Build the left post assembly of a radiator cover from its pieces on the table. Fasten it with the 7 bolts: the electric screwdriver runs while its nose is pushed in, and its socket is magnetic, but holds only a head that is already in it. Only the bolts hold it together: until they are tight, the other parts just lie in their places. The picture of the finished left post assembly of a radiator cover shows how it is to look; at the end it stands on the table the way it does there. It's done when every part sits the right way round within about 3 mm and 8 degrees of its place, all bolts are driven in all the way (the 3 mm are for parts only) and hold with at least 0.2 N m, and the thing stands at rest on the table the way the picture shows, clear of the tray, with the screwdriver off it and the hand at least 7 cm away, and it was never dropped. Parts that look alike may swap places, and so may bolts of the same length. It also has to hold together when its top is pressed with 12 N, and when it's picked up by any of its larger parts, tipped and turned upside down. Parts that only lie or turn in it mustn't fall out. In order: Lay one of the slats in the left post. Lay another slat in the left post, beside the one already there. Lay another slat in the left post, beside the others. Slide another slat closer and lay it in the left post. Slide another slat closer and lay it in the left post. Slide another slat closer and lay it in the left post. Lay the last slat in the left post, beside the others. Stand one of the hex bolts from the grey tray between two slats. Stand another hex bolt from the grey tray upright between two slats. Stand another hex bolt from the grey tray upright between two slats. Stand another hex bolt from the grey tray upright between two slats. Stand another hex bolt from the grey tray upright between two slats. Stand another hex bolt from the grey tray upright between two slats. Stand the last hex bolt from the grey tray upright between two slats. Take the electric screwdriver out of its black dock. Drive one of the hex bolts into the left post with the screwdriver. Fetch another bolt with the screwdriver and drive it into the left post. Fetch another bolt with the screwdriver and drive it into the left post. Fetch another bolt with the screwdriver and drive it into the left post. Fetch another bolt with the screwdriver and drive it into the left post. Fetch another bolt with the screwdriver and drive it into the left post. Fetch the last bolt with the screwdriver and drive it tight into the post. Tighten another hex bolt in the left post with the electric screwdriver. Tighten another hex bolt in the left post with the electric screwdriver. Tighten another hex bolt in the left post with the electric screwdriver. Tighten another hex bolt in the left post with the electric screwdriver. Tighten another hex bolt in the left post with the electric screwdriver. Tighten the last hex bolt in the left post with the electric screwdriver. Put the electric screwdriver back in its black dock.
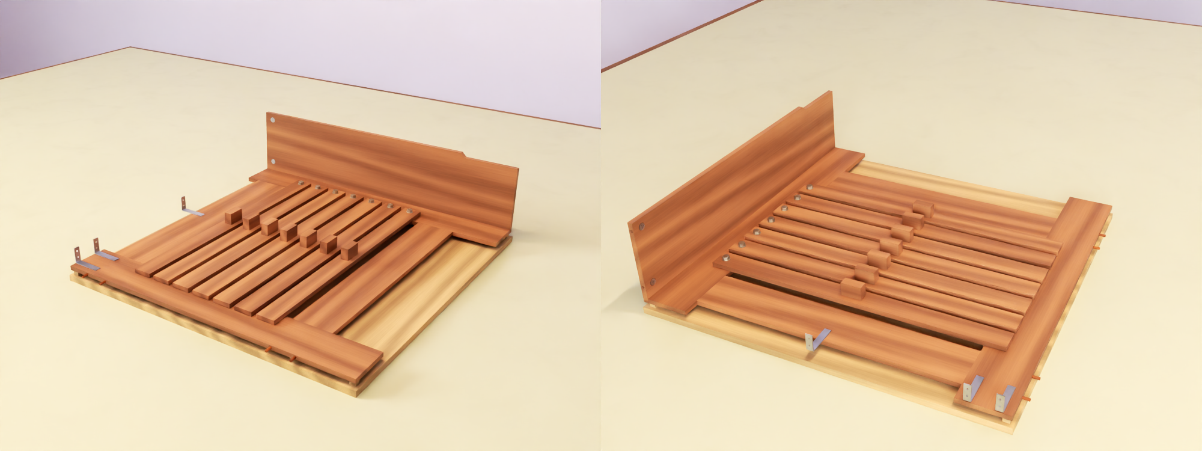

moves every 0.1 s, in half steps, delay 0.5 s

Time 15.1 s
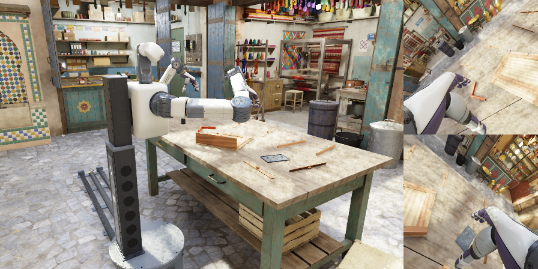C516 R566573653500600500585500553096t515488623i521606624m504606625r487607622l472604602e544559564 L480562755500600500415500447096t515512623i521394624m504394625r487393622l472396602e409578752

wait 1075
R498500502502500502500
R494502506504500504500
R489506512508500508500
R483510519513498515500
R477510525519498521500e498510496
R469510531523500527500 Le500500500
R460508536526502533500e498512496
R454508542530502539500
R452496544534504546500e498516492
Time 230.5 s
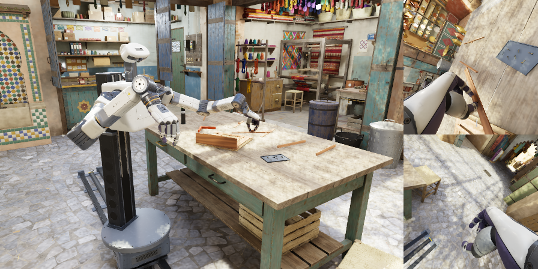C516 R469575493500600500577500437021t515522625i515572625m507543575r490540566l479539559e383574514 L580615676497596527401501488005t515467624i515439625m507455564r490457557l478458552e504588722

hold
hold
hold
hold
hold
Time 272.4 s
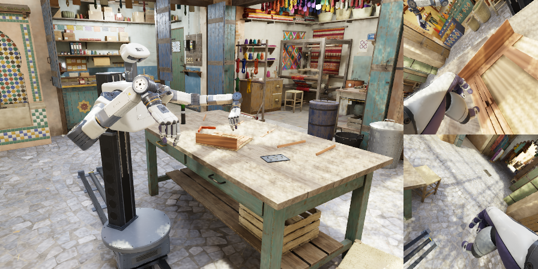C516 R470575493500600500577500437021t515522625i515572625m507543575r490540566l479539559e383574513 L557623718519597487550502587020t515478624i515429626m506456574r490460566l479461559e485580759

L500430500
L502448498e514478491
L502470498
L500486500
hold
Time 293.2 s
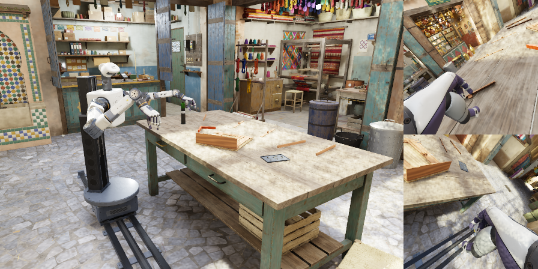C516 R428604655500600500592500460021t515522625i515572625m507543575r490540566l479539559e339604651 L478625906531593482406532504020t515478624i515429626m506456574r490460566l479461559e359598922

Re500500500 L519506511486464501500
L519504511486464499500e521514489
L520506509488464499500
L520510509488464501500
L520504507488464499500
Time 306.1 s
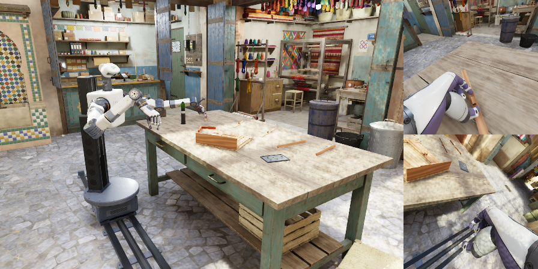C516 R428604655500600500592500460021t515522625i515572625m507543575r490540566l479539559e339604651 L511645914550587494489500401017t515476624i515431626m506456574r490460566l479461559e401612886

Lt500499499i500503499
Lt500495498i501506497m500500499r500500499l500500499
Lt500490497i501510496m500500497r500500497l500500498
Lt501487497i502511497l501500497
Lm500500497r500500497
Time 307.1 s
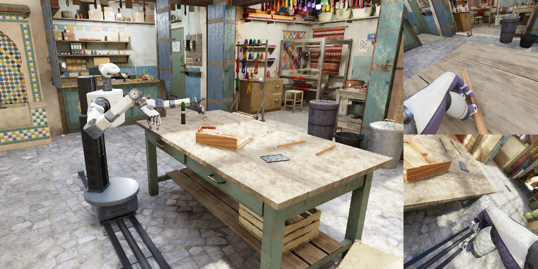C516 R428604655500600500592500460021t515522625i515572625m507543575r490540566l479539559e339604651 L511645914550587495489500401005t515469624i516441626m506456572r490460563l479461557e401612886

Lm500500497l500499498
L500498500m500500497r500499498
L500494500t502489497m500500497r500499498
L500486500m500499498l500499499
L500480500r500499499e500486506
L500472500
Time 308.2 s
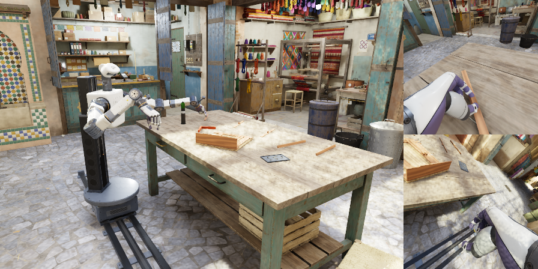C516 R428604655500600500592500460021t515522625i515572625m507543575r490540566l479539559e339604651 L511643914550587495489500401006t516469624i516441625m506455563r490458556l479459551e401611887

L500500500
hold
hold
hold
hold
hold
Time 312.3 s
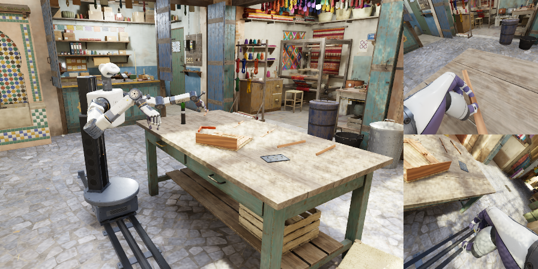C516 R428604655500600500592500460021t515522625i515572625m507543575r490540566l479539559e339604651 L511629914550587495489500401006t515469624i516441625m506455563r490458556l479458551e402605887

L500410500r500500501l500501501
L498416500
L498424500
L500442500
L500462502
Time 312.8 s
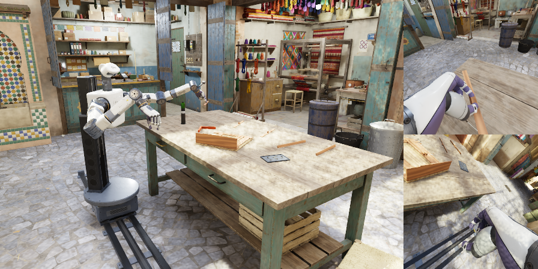C516 R428604655500600500592500460021t515522625i515572625m507543575r490540566l479539559e339604651 L511606914550587494489500401006t515469624i516440626m506455563r490458556l479458551e405593884

L500482500
L500494502500498498500
hold
hold
hold
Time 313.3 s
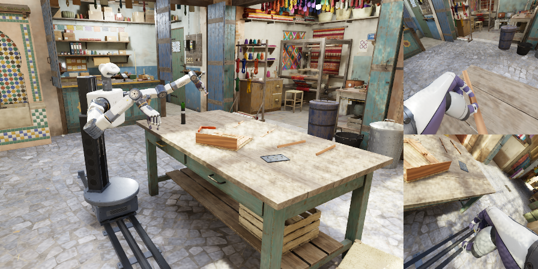C516 R428604655500600500592500460021t515522625i515572625m507543575r490540566l479539559e339604651 L510587914550587494489500401006t515469624i516440626m506456564r490458557l478459552e408578879

hold
B501499498
B504496490
B509490477
B514483463
L502498490 B520478450
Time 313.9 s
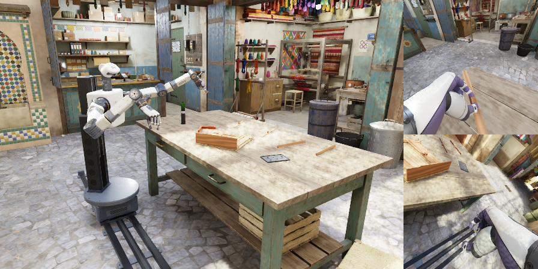C516 R428604655500600500592500460021t515522625i515572625m507543575r490540566l479539559e339604651 L510583914550586495490500401006t515469624i516440626m506456564r490458557l478459552e408576878

B526474439
B530471431
B533471427
Lt502494499 B535473426
B536475428
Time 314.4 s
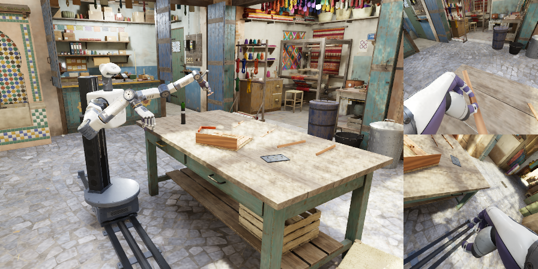C516 R420604640500600500588500453021t515522625i515572625m507543575r490540566l479539559e333604645 L523583892550586490481500402006t515469624i516440626m506456564r490458557l478459552e416577867

B535478432
Lt500493498 B532483439
B527487448
B521491461
B514495475
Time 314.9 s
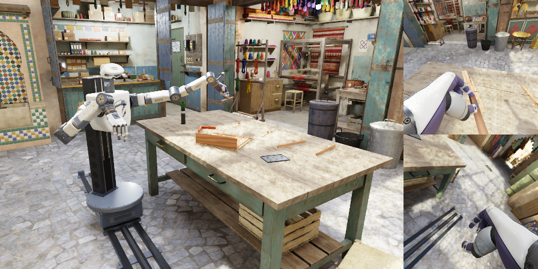C516 R390604596500600500572500431021t515522625i515572625m507543575r490540566l479539559e308604625 L556583812545586478456500410006t516469624i516441626m506456564r490458557l478459552e445576818

B506498489
hold
hold
hold
hold
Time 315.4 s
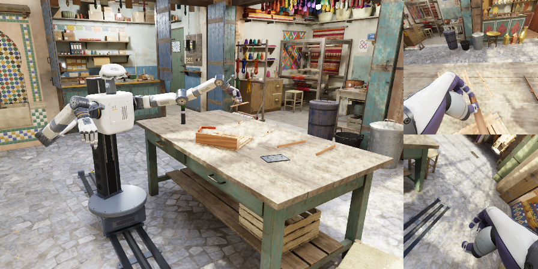C516 R365605571500600500558500418021t515522625i515572625m507543575r490540566l479539559e288604615 L570583751540586470440500420006t515469624i516441626m506456564r490458557l478459552e463576775

hold
hold
hold
hold
hold
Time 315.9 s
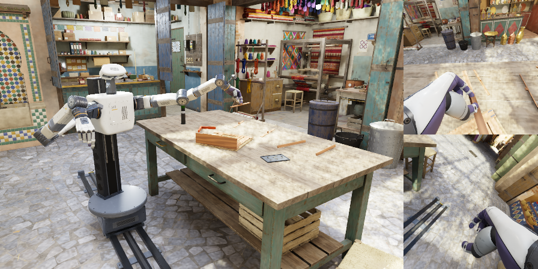C516 R364604571500600500557500418021t515522625i515572625m507543575r490540566l479539559e287604614 L570583749540586469439500421006t515469624i516441626m506456564r490458557l478459552e464577771

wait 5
L496506496
L489518485500498500500
L479534471500496500500
L468552454500494502500
L461566444502492502500
L459570442502492502500
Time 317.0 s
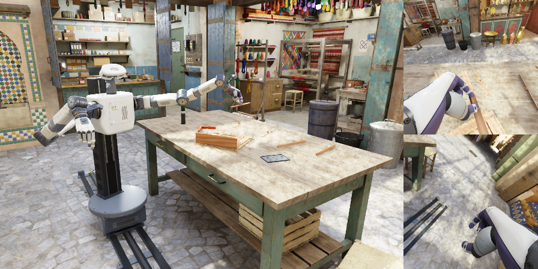C516 R364604571500600500557500418021t515522625i515572625m507543575r490540566l479539559e287604614 L571583749540586469439500421006t515469624i516441626m506456564r490458557l478459552e464577771

L457572440500492502500
L455572440500492502500
L457572442500492502500
L460572448500494502500
L468572456500496502500e493538488
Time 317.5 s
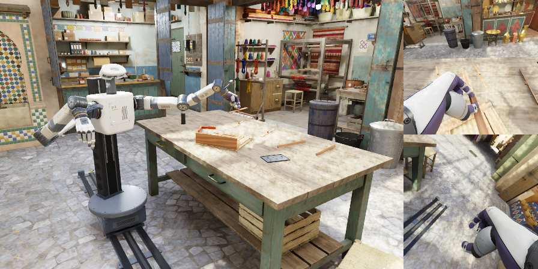C516 R364604571500600500557500418021t515522625i515572625m507543575r490540566l479539559e287604614 L564593740541587472443500418006t515469624i516441626m506456564r490458557l478459552e465588773

L479566471502496502500
L489562485
L494560494
L498556498
L500558500
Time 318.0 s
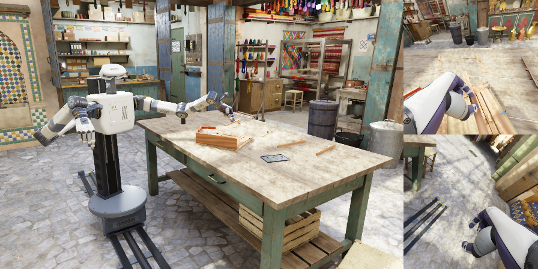C516 R364604571500600500557500418021t515522625i515572625m507543575r490540566l479539559e287604614 L553612726542587475448500414006t515469624i516441626m506456564r490458557l478459552e464603769

L502554500
L502542500
L500528500
L500514500
hold
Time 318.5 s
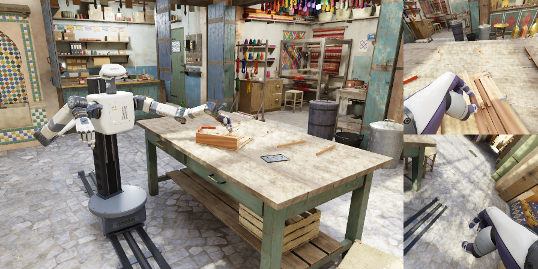C516 R364604571500600500557500418021t515522625i515572625m507543575r490540566l479539559e287604614 L550628722542587476450500413006t515469624i516441626m506456564r490458557l478459552e462611769

hold
hold
hold
hold
hold
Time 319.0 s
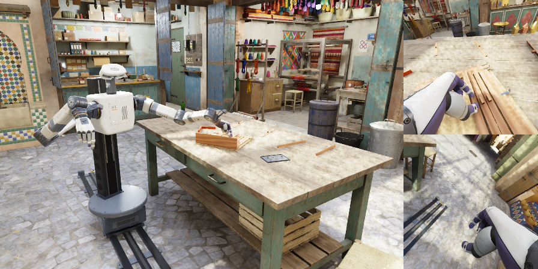C516 R364604571500600500557500418021t515522625i515572625m507543575r490540566l479539559e287604614 L551638722542587476450500413006t515469624i516441626m506456564r490458557l478459552e460615769

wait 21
Lt500494499
hold
hold
hold
Lt501493498
hold
hold
hold
hold
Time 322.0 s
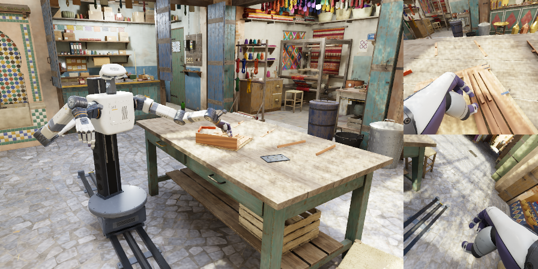C516 R364604571500600500557500418021t515522625i515572625m507543575r490540566l479539559e287604614 L551638722542588476450500413006t515469624i516441626m506456564r490458557l478459552e460615769

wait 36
L498504502
L496508502
L496512502502500500500
L498514500
L500512498
L500508498
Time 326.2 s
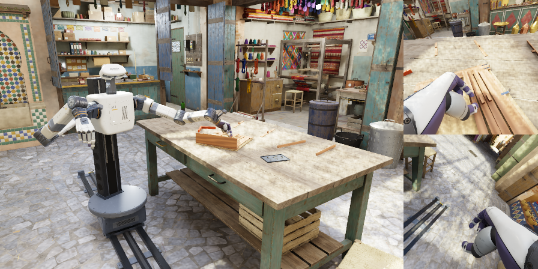C516 R364604571500600500557500418021t515522625i515572625m507543575r490540566l479539559e287604614 L551638722542588476450500413006t515469624i516441626m506456564r490458557l478459552e460615769

L500506500e502498506
hold
Lt501494499
L500502500
hold
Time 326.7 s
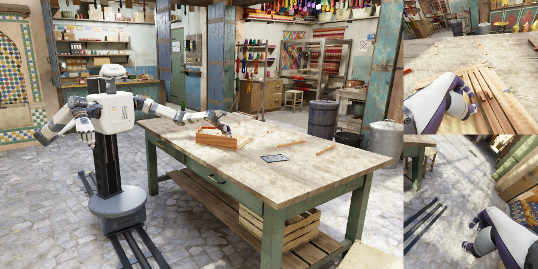C516 R364604571500600500557500418021t515522625i515572625m507543575r490540566l479539559e287604614 L550641722542588477450501413006t515469624i516441626m506456564r490458557l478459552e460617770

hold
hold
hold
hold
hold
hold
hold
hold
hold
hold
hold
hold
hold
hold
hold
hold
hold
hold
hold
hold
hold
hold
hold
hold
hold
Lt500493498
hold
hold
Lt500494498
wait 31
Lt500495499i501505498
Lt500499500i500501500
Lt500501500i500499500
Lt500503500i499497500
Lt500505500i499494500
Lt499507500i499492500m500502503r500500502l500501502
Lt499507500i500494500m500503505r500503504l500502505
Lt499506500m500500507r500502506
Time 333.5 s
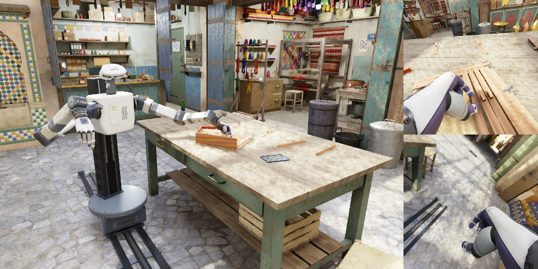C516 R364604571500600500557500418021t515522625i515572625m507543575r490540566l479539559e287604614 L550641722542588477450501413007t516470624i516440626m506456564r490458557l478459552e460616770

Lt499508500i500496500m500499505r500500504l500500503
L500500500t499508500m500499503r500499503l500500503
Lt499507501m500500502r500500503l501500503
Lm500500502
L500498500m500500502
L500496498t500501500m500499502
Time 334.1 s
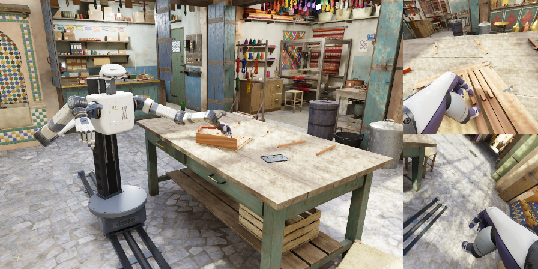C516 R364604571500600500557500418021t515522625i515572625m507543575r490540566l479539559e287604614 L550641722542588477450501413017t515477624i515431626m506458569r490460561l478461556e460616770

L500490498t500499500
L500480500t500494500
L500472502t500494500
L500470502
L500474500
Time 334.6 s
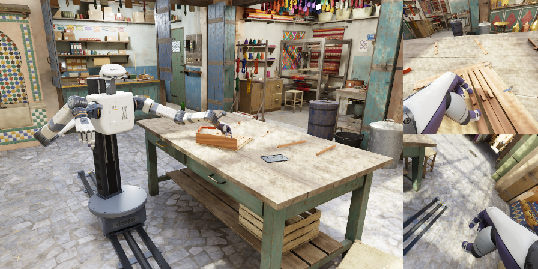C516 R364604571500600500557500418021t515522625i515572625m507543575r490540566l479539559e287604614 L550641722542588477450501413027t515485625i515428626m507457573r490460566l479461560e460616770

L500484500t500499500
hold
hold
hold
hold
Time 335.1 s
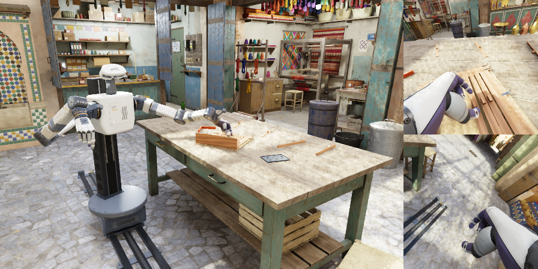C516 R364604571500600500557500418021t515522625i515572625m507543575r490540566l479539559e287604614 L550635722542588477450501413022t515479625i515428626m507456574r490460566l479461560e461614770

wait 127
L500486500
L500464498
L500440498
L498426500
L500432500
L500450500
L502472500
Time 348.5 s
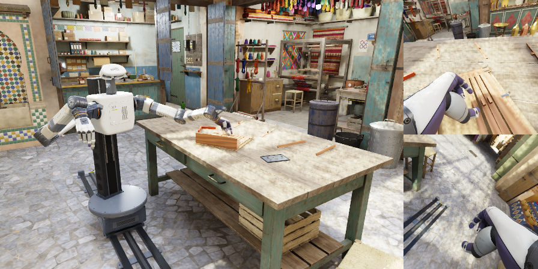C516 R364604571500600500557500418021t515522625i515572625m507543575r490540566l479539559e287604614 L550632722542588477450501413022t515479625i515428626m507456574r490460566l479461560e461613770

hold
hold
hold
hold
hold
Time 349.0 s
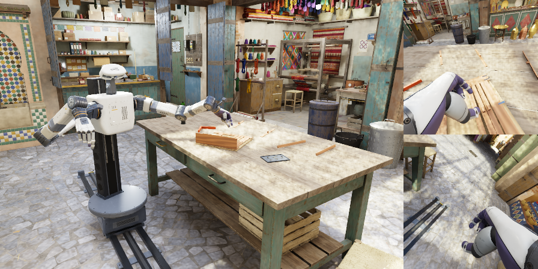C516 R364604571500600500557500418021t515522625i515572625m507543575r490540566l479539559e287604614 L550617722542588477450501413022t515479625i515428626m507456574r490460566l479461560e463606767

hold
B505498504
B516495515
B530490528
B542485539
B550481546
L502502498500500500500 B553478550
B552476550
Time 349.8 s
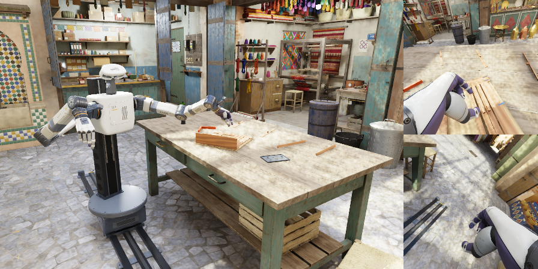C516 R365604571500600500557500418021t515522625i515572625m507543575r490540566l479539559e288604613 L550616722542588477450501413022t515479625i515428626m507456574r490460566l479461560e463605767

B548476548
B539479540
B528483529
L496496502 B516490516
hold
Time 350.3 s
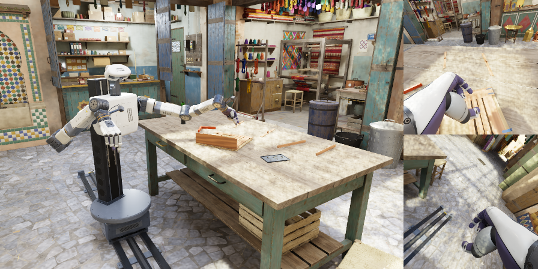C516 R403605557500600500569500427021t515522625i515572625m507543575r490540566l479539559e320604588 L564616734545588483463501407022t515479625i515428626m507456574r490460566l479461560e471605766

hold
hold
hold
hold
hold
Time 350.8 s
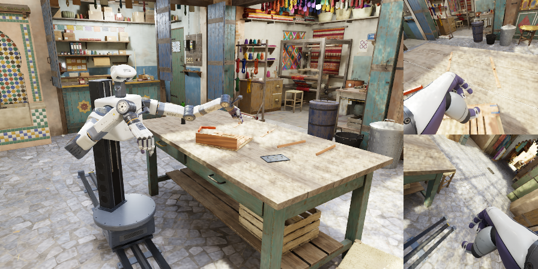C516 R437605548500600500578500437021t515522625i515572625m507543575r490540566l479539559e350604568 L573617744547588489476501403022t515479625i515428626m507456574r490460566l479461560e477605764

hold
hold
hold
hold
hold
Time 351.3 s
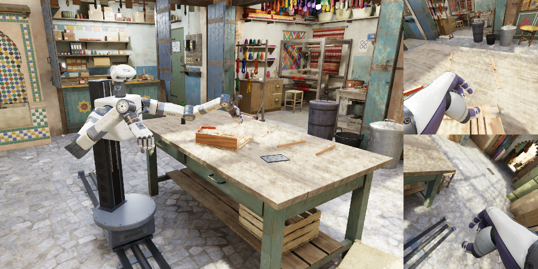C516 R436604548500600500578500437021t515522625i515572625m507543575r490540566l479539559e350604568 L573616744547588489476501403022t515479625i515428626m507456574r490460566l479461560e477605764

hold
Lt500501500i500498500
Lt500509501i500489501
Lt500521501i500478501
Lt500528499i500472498
Lt500524497i500479497
Li500488497
hold
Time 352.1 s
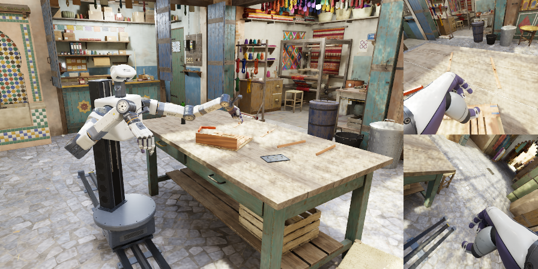C516 R436604548500600500578500437021t515522625i515572625m507543575r490540566l479539559e350604568 L573616744547588489476501403023t515479625i515427626m507456575r490460566l479461560e477605764

hold
hold
hold
hold
hold
